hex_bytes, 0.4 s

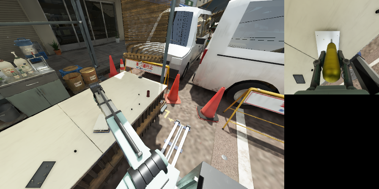R -379 657 632, 1 100 1, 100 -1 6, 35. Base. Head -54 39. Camera 871, 0 63 78, 100 0 0

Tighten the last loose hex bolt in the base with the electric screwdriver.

7FE80280F800800800FFF800800800800800
